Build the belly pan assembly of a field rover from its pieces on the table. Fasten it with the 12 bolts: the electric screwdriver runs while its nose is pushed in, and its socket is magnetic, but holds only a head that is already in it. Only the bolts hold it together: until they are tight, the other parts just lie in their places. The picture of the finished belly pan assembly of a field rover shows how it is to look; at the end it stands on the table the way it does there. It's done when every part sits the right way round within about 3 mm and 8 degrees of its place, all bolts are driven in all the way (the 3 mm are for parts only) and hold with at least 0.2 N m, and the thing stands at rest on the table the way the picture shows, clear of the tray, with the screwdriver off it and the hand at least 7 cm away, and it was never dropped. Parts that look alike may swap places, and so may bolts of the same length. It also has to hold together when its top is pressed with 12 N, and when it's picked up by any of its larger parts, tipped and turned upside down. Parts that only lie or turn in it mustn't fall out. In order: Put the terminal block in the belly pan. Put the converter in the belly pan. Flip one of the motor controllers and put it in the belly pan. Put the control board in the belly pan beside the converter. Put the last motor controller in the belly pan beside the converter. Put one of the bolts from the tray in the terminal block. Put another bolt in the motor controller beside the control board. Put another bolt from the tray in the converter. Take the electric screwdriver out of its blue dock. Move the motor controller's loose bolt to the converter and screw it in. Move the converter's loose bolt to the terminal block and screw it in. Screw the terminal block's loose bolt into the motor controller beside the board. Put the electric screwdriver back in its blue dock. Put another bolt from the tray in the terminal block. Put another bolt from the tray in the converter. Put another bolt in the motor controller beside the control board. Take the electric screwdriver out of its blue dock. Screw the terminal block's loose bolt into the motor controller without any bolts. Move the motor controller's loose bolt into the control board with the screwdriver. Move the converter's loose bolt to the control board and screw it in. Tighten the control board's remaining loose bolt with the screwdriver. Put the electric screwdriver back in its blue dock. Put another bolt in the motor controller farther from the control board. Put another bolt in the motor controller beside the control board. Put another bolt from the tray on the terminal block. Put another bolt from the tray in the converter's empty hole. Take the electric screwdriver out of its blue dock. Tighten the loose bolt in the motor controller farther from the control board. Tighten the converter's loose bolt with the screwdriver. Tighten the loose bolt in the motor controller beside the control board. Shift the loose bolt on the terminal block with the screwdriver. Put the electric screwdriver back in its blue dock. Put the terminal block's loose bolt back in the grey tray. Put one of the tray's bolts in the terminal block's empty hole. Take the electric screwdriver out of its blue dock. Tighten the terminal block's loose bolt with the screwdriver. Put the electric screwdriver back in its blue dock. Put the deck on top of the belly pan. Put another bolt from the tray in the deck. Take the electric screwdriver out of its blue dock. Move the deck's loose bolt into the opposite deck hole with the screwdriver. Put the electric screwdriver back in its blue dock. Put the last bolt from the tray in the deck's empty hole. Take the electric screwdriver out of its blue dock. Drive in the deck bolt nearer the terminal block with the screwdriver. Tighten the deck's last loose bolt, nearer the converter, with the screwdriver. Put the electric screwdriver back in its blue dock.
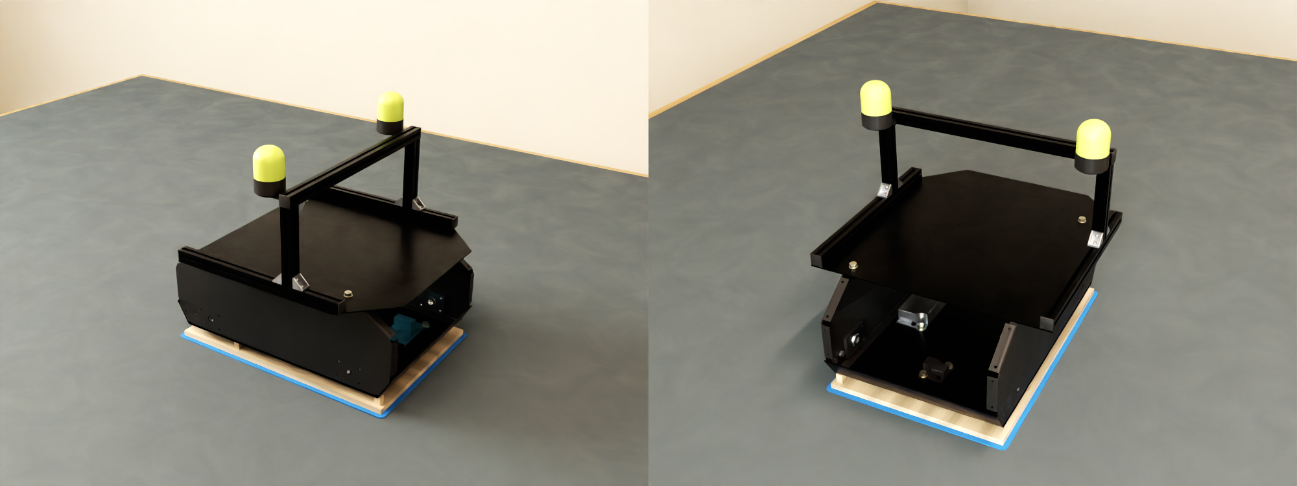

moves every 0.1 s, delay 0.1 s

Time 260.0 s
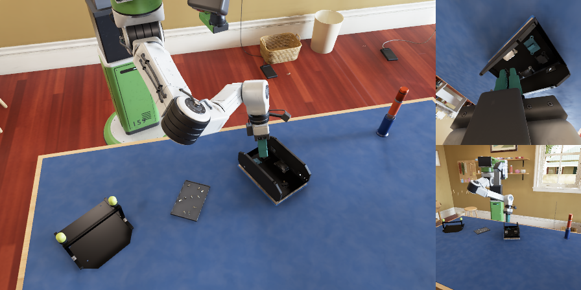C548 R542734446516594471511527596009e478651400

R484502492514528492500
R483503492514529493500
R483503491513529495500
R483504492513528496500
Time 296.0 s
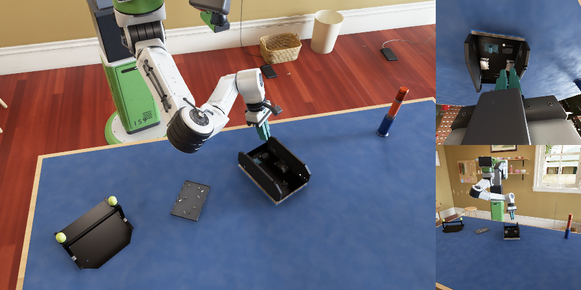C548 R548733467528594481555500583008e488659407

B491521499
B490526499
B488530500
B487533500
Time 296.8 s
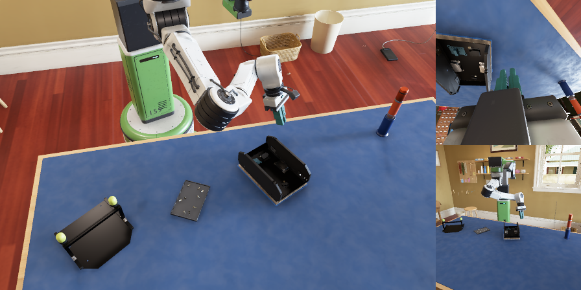C548 R566733488528594481556500583008e508659430

B482546500
B482547499
B481549499
B480549500
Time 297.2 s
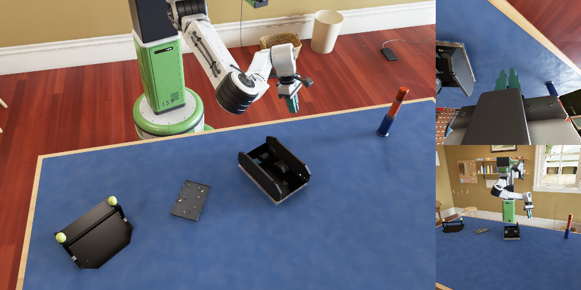C548 R579733503528594481556500583008e519659443

B480549500
B481549499
B482548499
B482547499
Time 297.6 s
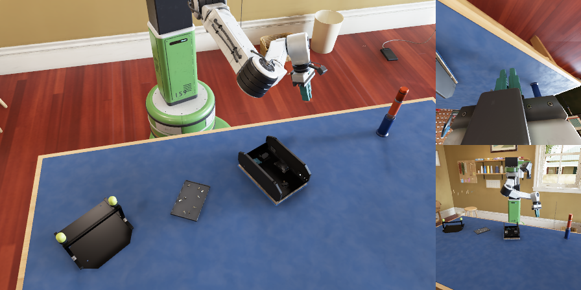C548 R596733522528594481556500583008e538659464

B482545499
B483543500
B484540500
B485537499
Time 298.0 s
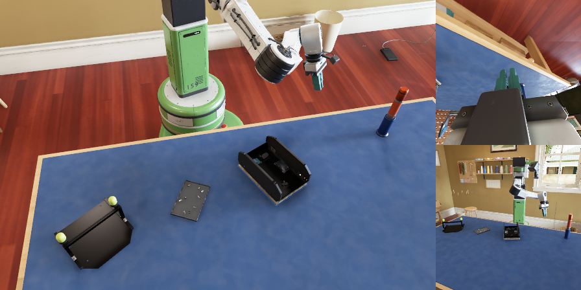C548 R609733536528594481556500583008e548659476

B486534500
B488531500
B490527499
B491523500
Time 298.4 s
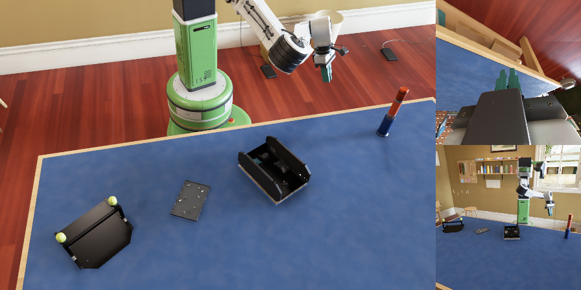C548 R621733550528594481556500583008e561659491

B492519500
B494514500
B496510500
hold
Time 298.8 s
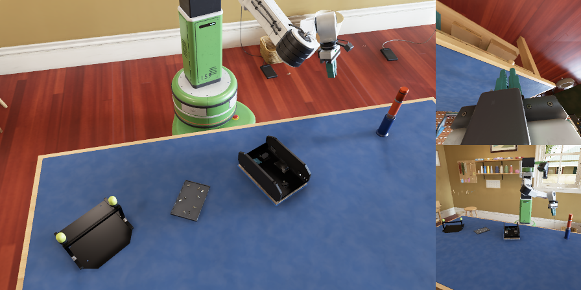C548 R626733556528594481556500583008e565659496

hold
hold
hold
hold
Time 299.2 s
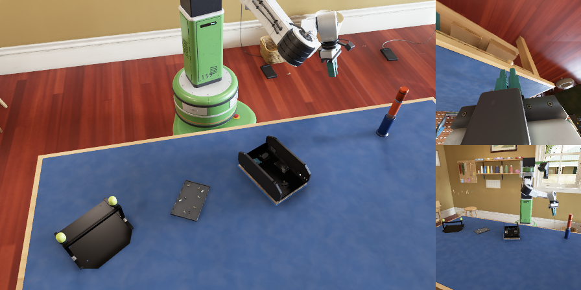C548 R626733556528594481556500583008e566659497

hold
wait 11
R500500500500500500540
R503497496502506499540
R508493490505515499540
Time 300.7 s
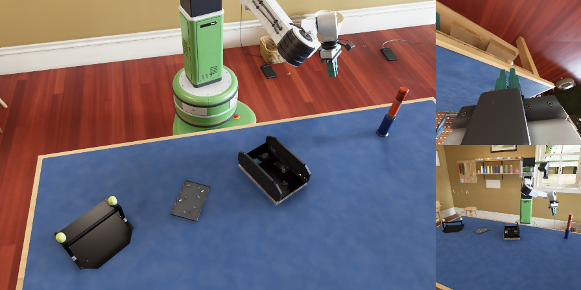C548 R626733556528594481557500582008e565659496

R512490485508522498540
R514488482509527497537
R515486480510529497500
R516485480510530498500
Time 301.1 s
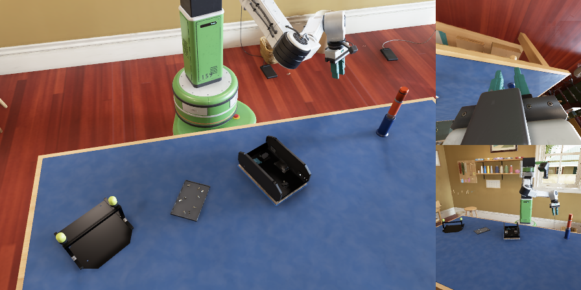C548 R631729551525595482578491562031e562661496

R516486480509530498500
R516487480508530498500
R516487480508530499500
R517486481508530499500e504501502
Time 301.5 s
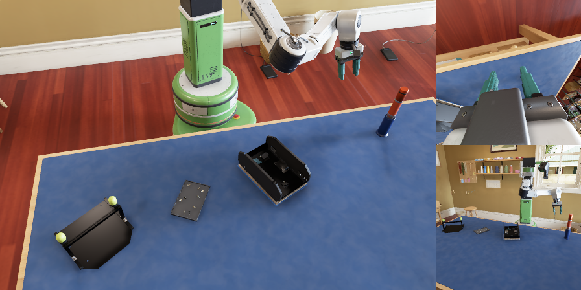C548 R638723542521597486596482520050e560665495

R517486480508531499500
R517487479507531499500
R516488480507530499500
R516487480506530499500
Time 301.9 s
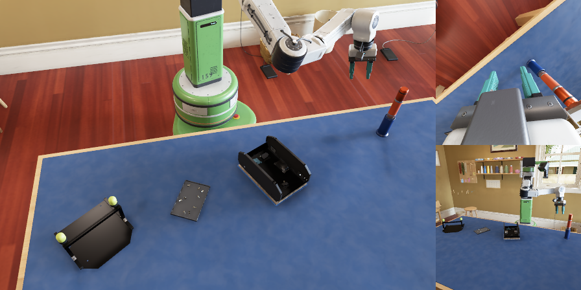C548 R646717532516598489593482468050e562666497

R515487480506531500500e510497503
R515486481506531500500
R515486481505530500500
R516487480505530500500
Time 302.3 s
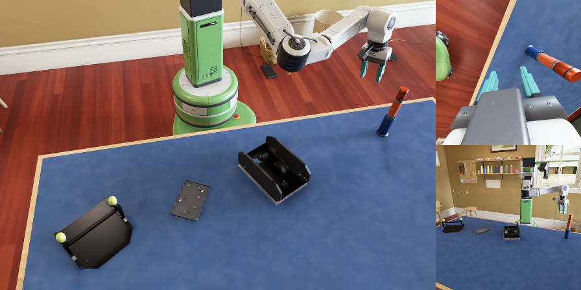C548 R652712525512599492572486432050e566665498

R516488481505531501500e514493505
R516487481505531501500
R516486481504531501500
R516486480503531501500
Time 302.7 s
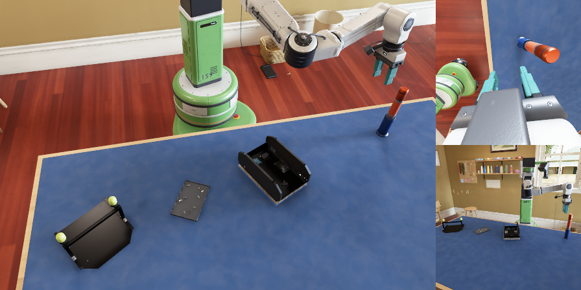C548 R660706515507600495529494405050e574662501

R516486481503531501500
R516486481503531502500e519486509
R516486481503530502500
R516486481502530502500
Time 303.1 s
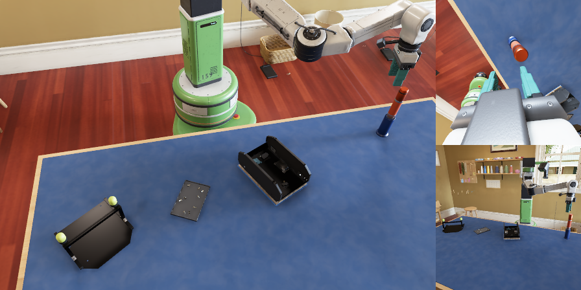C548 R667700507502600498483499401050e582657505

R512495484502525502500
R508505489501517501500
R504508494500509500500
hold
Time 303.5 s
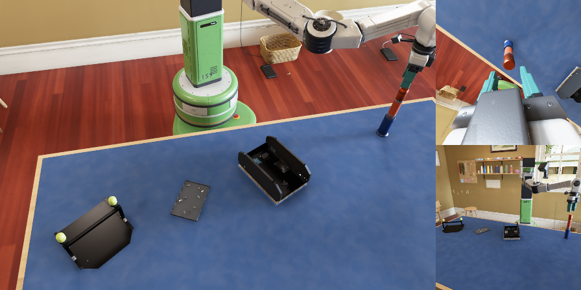C548 R671699502499600501454500411050e587655509

R500500500
hold
R500500500
hold
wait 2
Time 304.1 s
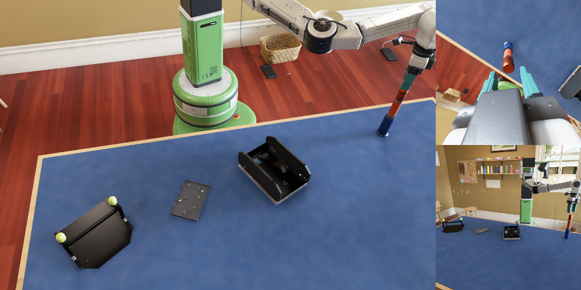C548 R672700501500600500452500412050e587656509

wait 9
R500504500
R501515498
R502525498
R502531498e501512504
R501534499
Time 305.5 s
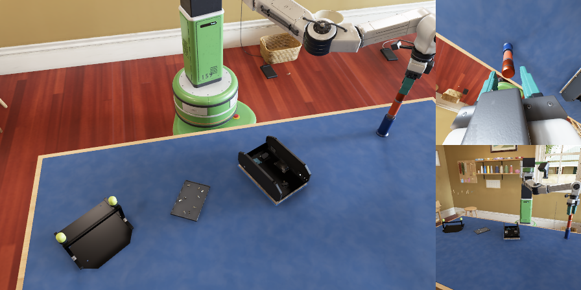C548 R672708500500600500452500412050e588660511

R501533499
R501531500
R501524501
R500516501
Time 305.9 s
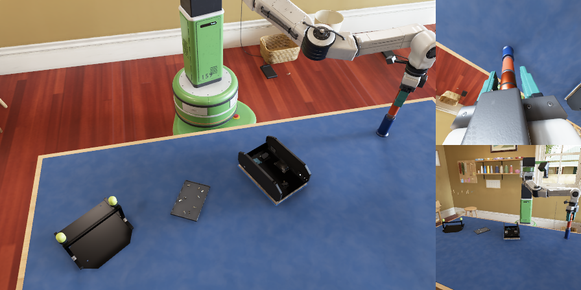C548 R673721500500600500452500412050e588666513

R500508501
hold
hold
hold
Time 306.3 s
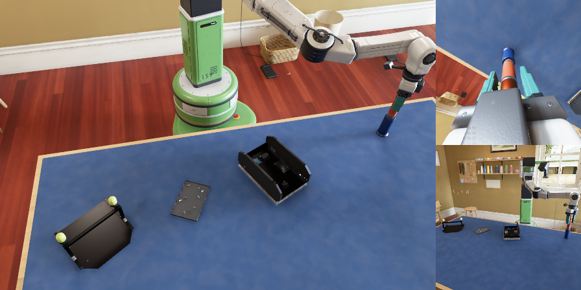C548 R673725500500600500452500412050e588667513

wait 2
R499501500
R499502500
R499503500
R499502500
R499502500
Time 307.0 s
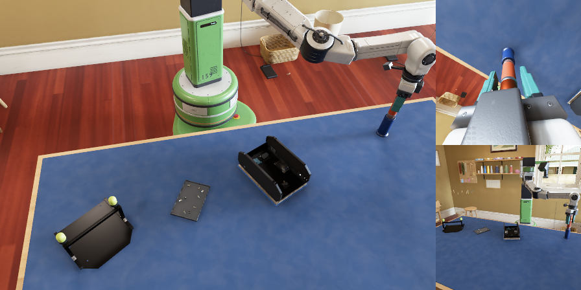C548 R672725500500600500452500412050e587668513

R499503500
R500500500
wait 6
R499500501500500500460
R499500501500500500460
R500500500500500500460
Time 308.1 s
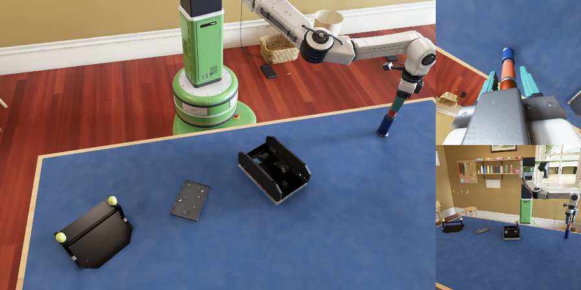C548 R672725500500600500452500412050e587668513

R500500500500500500460
R500500500500500500460
hold
hold
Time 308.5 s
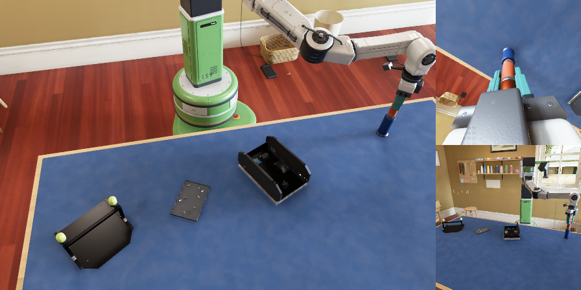C548 R672725500500600500452500412030e587668513

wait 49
R500490500
R500477500
R500460500
R500450501
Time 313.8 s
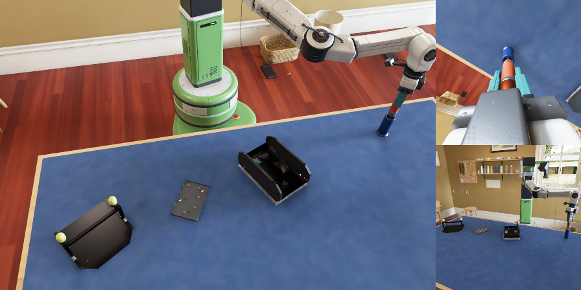C548 R672717500500600500452500412030e587664512

R500445502e503471495
R499444501
R490449496500503500500e492468487
R477459490500505500500e476466477
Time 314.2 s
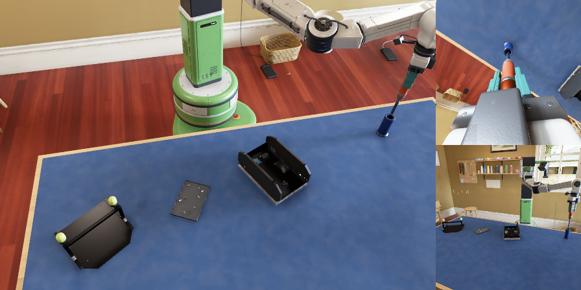C548 R672697501500600500451500413030e588655510

R463473484500508500500e461472470
R455487482500509500500e452480470
R450499481500510500500
R450498480500511499500e448499477
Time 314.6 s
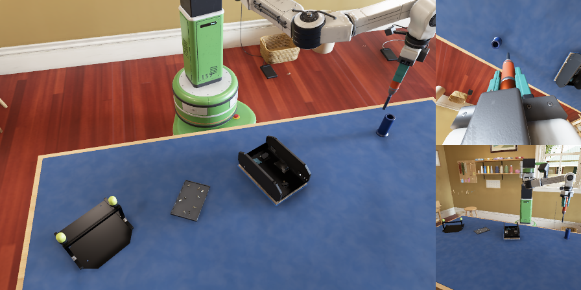C548 R656688494500600499442500419030e574645499

R449500479500511500500e447493480
R449499478500510500500e447488484
R449501479500510500500
R450498480500511499500e450500491
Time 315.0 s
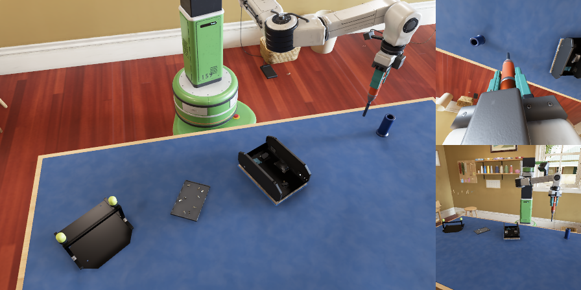C548 R635688485501600498430500429030e551642490

R449499481500511499500
R449500481500510500500
R450501481500510500500e452503500
R450501481500510500500
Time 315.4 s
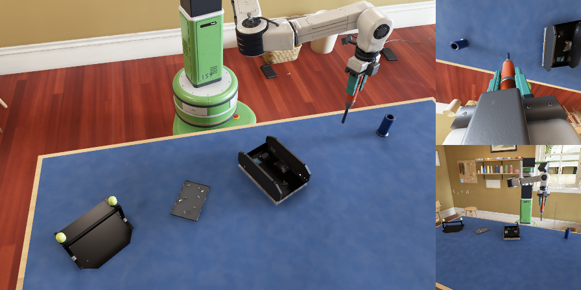C548 R610688475502600498418501442030e525644487

R450501481500510499500
R450501481500510499500e455504508
R450502481500511500500
R451504481500511500500
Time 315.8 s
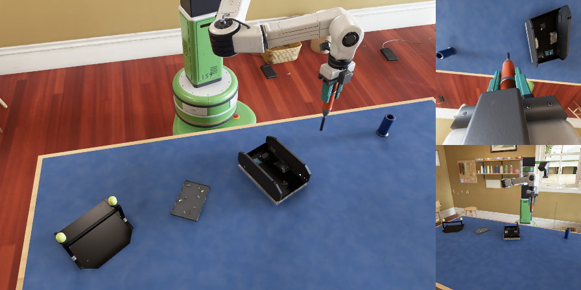C548 R589689467503600497410502456030e505645490

R452509481500510499500e460507513
R452509481499510499500
R451513482500510500500
R452517482500509499500
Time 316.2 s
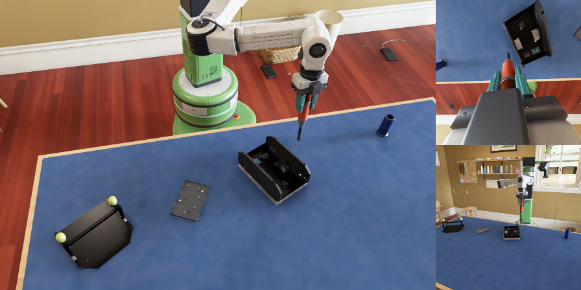C548 R571693460504600496405502468030e492648495

R453521482500509499500e469513518
R455523482500509499500
R457524484500509500500
R459525485500508500500e480514517
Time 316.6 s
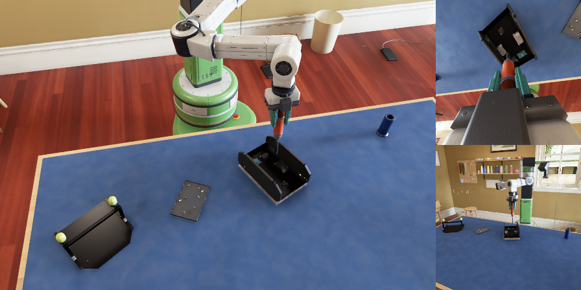C548 R549704451505600496402504483030e477656504

R469526489500506500500
R483526493499504500500
R494518498
hold
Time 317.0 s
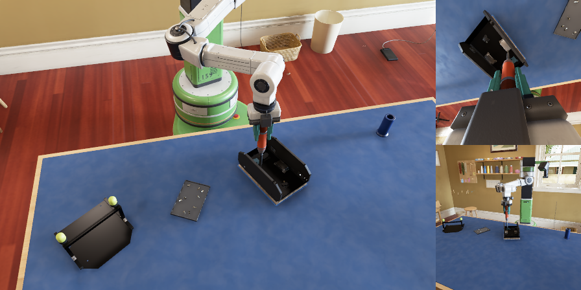C548 R540714448505600496401504489030e474661507

R500499500
hold
hold
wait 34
R503501502501500500500
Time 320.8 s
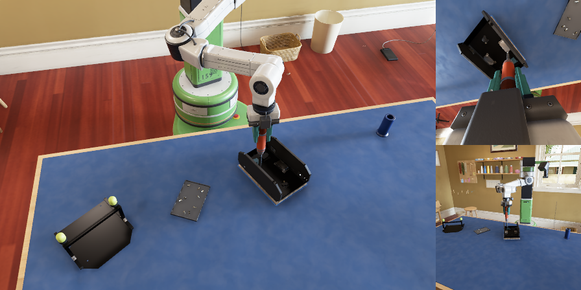C548 R540715447505600495401504489030e473662508

R510506505502500501500
R513510505502500503500e510501492
R510511501502500503500
R505510498502500502500
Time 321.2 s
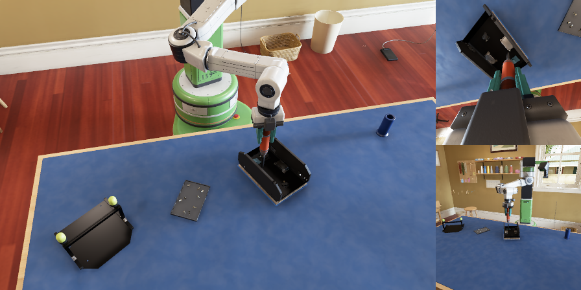C548 R544718449502600498401502489030e476663506

R503508498502500502500
R502506498
R501504499
R500502500
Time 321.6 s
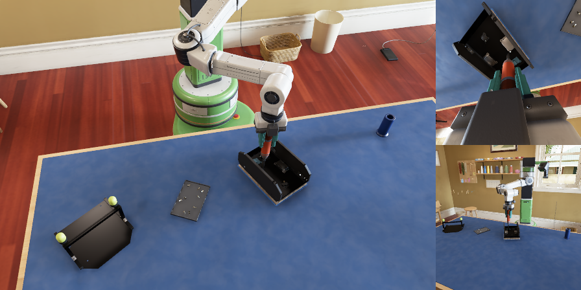C548 R545722448499600500401499489030e480664504

R501500500
R501500500
hold
hold
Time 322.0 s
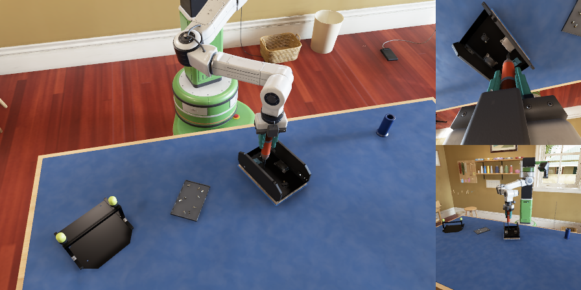C548 R545723448500600500401500489030e480665504

hold
hold
hold
hold
R500499501
hold
R500500500
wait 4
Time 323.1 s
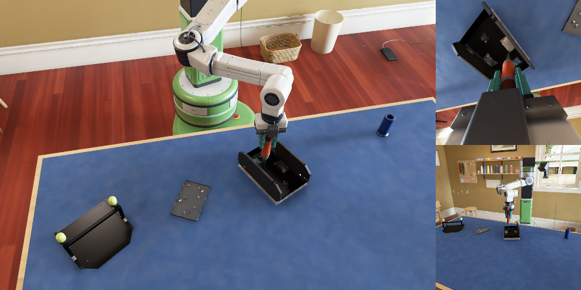C548 R545723448500600500401500489030e480665504

hold
hold
hold
hold
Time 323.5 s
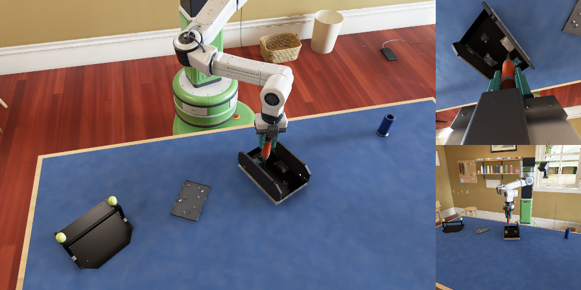C548 R545723448500600500401500489030e480665504

hold
hold
hold
hold
hold
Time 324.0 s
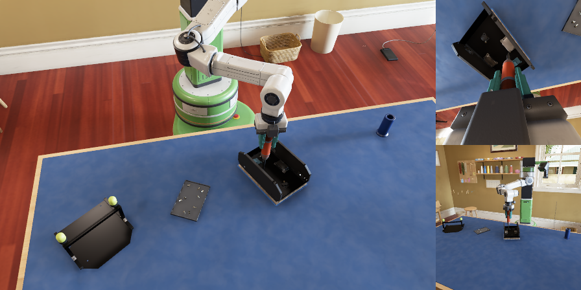C548 R545723448500600500401500489030e480665504

R499497501
R498493502499500499500
R495490501498500498500
R492490500498500497500
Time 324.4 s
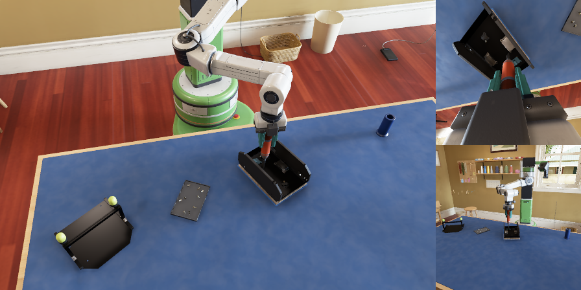C548 R545722448501600499401500489030e479665504

R491492499498500497500
R491496499497500498500e490498507
R494500499498500499500
R497503500
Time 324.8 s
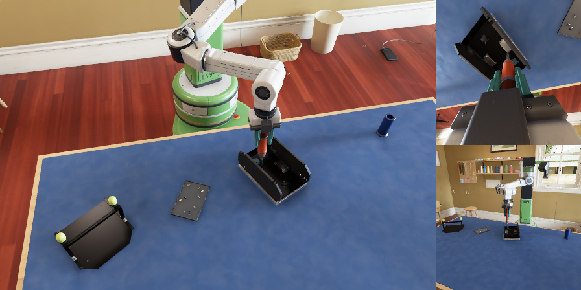C548 R541720448504600495401504489030e474664508

R499503500
R500501500
R500500500
R500500501
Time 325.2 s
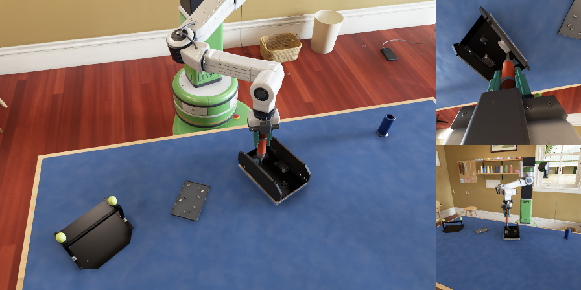C548 R541721448504600495401504489030e474665508

R499500500
hold
hold
R500499501
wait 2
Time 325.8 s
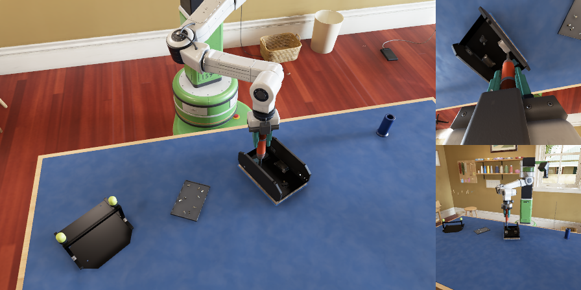C548 R540722448504600495401504489030e474666508

R499499500
hold
R500499501
R500499501
hold
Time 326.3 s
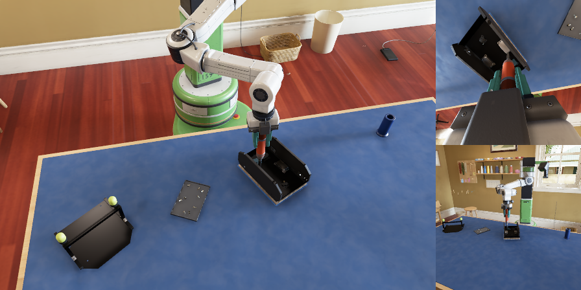C548 R540722448504600495401504489030e474666508

R500499500
hold
hold
hold
